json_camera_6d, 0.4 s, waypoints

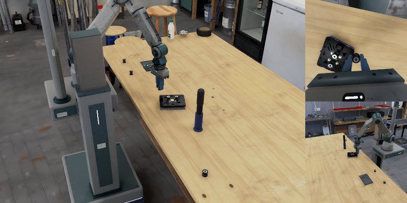R 41 -85 1850, 1 84 55, -59 -43 68, 23. Base. Camera 1006, -1 -84 -54
{"arm": {"position": [0.041, -0.085, 1.850], "rotation": [-0.808, 0.331, -0.488, -0.589, -0.434, 0.681], "gripper": 0.023}, "base": [0.000, 0.000, 0.000]}

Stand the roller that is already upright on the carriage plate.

{"arm": {"position": [0.050, -0.056, 1.848], "rotation": [-0.831, 0.316, -0.457, -0.555, -0.442, 0.704], "gripper": 0.000}, "base": [0.000, 0.000, 0.000]}
